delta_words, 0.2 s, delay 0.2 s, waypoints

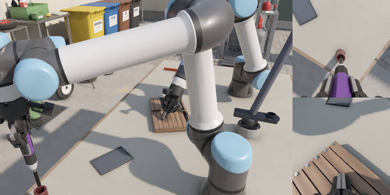R 84 642 1031, -43 78 -47, -74 -1 67, 0. L -337 425 540, 4 100 0, 20 -1 -98, 27. Camera 1454, -1 47 88, 100 2 0

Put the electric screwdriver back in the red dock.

R down 20 tipaway 1 tipright 2 L left 2 down 21 away 2 close 9
